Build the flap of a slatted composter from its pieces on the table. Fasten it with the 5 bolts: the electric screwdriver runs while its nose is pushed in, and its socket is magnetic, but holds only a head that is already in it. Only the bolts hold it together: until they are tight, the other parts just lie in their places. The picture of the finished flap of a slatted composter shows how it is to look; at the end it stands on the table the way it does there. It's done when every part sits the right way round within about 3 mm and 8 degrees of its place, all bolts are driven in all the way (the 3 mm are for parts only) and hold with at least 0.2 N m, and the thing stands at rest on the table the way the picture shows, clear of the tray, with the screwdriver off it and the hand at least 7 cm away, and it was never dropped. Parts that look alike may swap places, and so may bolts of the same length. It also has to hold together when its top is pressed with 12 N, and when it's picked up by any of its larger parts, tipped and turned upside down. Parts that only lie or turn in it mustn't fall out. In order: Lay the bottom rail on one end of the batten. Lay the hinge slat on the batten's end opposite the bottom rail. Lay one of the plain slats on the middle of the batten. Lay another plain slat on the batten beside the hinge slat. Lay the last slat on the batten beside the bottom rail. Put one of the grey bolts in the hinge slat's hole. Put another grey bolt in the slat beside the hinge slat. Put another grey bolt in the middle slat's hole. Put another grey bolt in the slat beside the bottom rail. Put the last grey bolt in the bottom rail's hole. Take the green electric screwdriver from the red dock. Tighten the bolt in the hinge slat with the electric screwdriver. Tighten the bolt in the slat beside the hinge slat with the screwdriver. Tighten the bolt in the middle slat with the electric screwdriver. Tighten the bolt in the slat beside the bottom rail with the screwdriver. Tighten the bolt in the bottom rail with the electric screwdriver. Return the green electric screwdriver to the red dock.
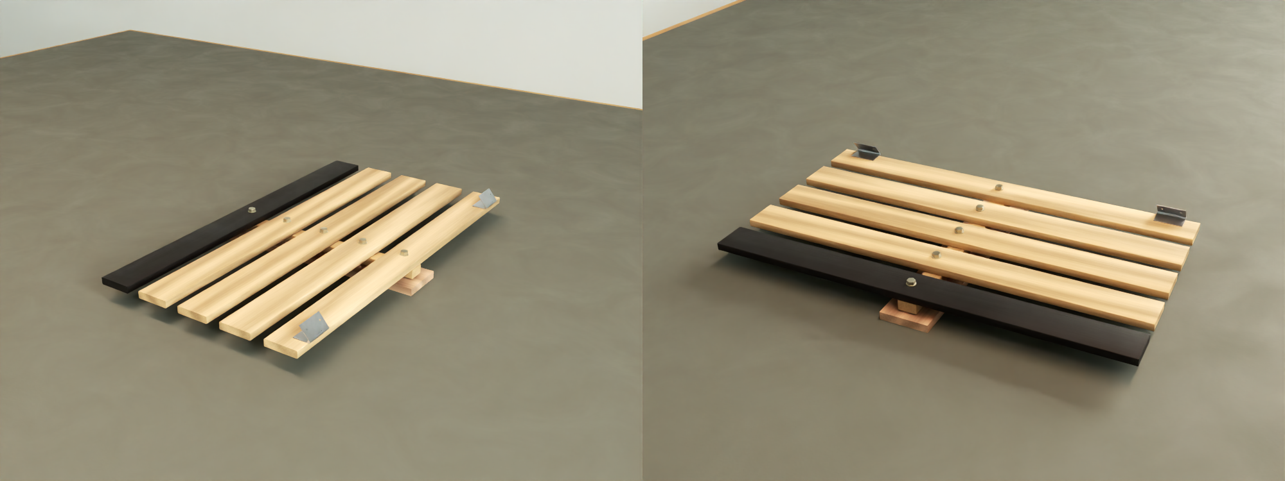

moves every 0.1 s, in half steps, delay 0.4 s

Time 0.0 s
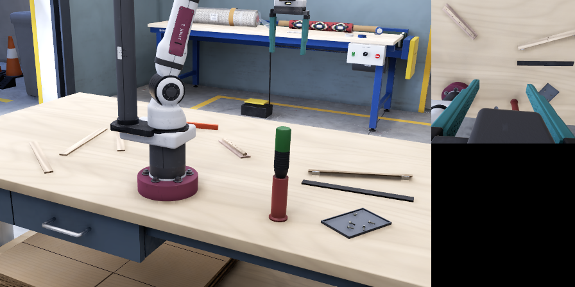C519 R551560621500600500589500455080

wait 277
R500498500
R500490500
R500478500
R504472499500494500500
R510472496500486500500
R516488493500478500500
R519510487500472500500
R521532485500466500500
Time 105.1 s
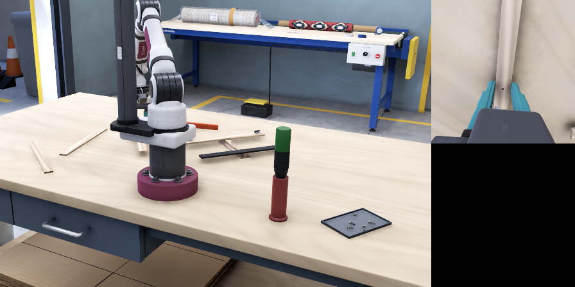C519 R436646695500600500599500517026

R586466485499538499500
R585476481499540499500
R582482481499540499500
R584486482497538497500
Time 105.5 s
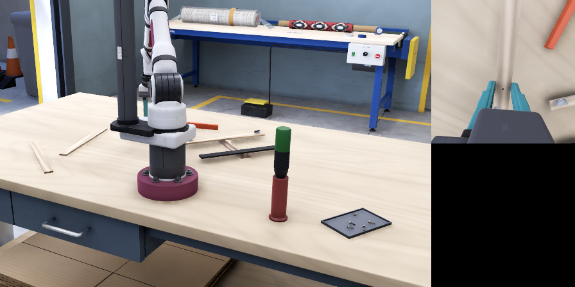C519 R451636693499600501600501496026

R584488482497538497500
R584490482499540499500
R582492481500540497500
R581496480500538497500
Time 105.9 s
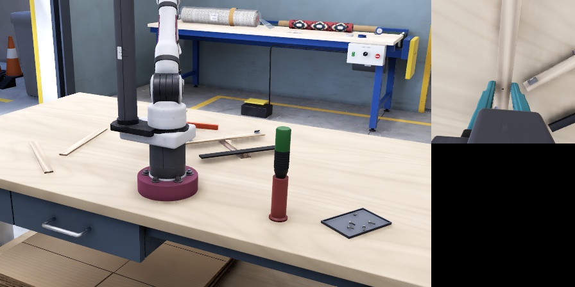C519 R468631689499600500595501469026

R578500480499538499500
R578504477499540499500
R579510475499540499500
R578514480500538497500
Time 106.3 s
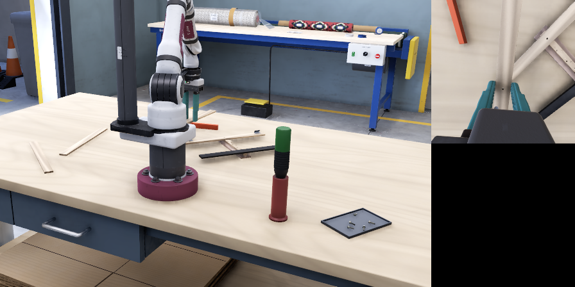C519 R485629685499600501583501444026

R578520482500538497500
R581524485499538499500
R575534485499536499500
R562544487500530497500
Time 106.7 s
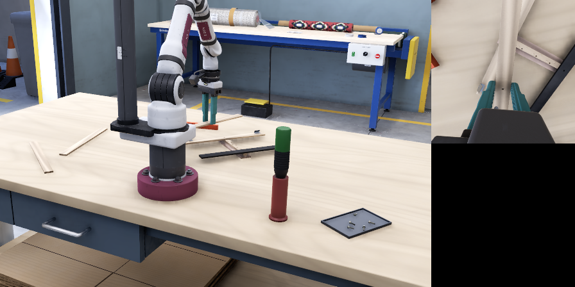C519 R501631681499600500564501423026

R543548489500522497500
R521544496
R507536501
R501526501
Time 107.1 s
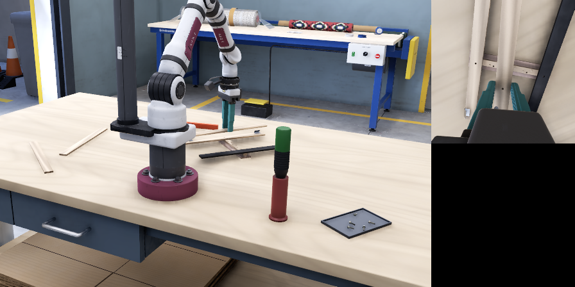C519 R516639677499600500541500409026

R501516501
hold
hold
hold
